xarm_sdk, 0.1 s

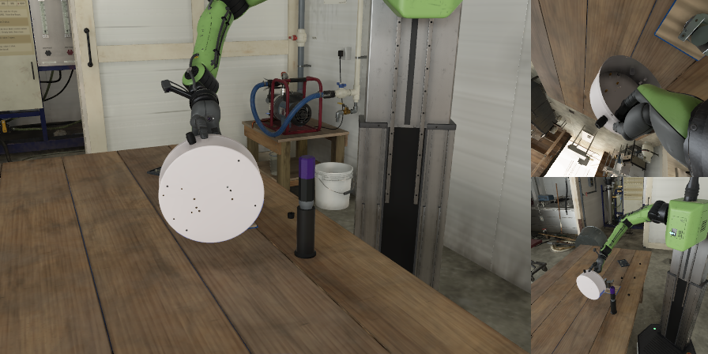R 418 -451 262, 93 35 11, 10 5 -99, 0, tips 17 45 122, 23 53 124, 8 53 123, -10 43 56. Base. Camera 1412 -174 508, -94 -15 -31, -15 99 -1
arm.set_servo_cartesian([418.3, -450.5, 261.8, -83.6, 0.6, -69.1])
arm.set_gripper_position(0)
arm.move_thumb(16.8, 44.6, 122.0)
arm.move_index(22.9, 53.2, 124.3)
arm.move_middle(7.5, 53.0, 122.7)
arm.move_ring(-9.9, 42.7, 55.9)
base.move(0.0, 0.0, 0.0)

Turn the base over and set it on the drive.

arm.set_servo_cartesian([418.3, -449.8, 263.2, -83.3, 0.7, -69.1])
arm.move_thumb(17.6, 66.1, 110.4)
arm.move_index(21.0, 43.6, 119.7)
arm.move_middle(4.6, 39.0, 114.7)
arm.move_ring(-9.9, 42.4, 56.1)
base.move(-0.1, 0.0, 0.0)
